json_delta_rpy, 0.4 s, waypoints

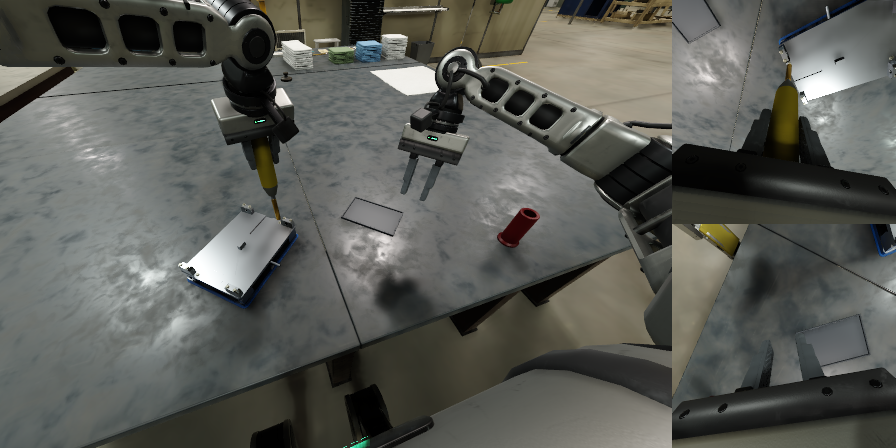R 426 -298 154, -23 27 -94, 76 65 0, 30. L 540 -17 216, 30 6 -95, -18 98 0, 34. Base. Head -18 47. Camera 116 -25 460, 65 -21 -73, -31 -95 0

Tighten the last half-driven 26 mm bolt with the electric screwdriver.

{"right": {"position": {"x": -0.4, "y": -0.2, "z": -0.1}, "rotation": {"roll": -0.1, "pitch": 0.0, "yaw": 0.0}}, "left": {"position": {"x": -0.3, "y": 0.0, "z": -2.1}, "rotation": {"roll": 0.0, "pitch": -0.1, "yaw": -0.1}, "grip": 0.00}, "head": {"pan": 0.1, "tilt": 0.0}}
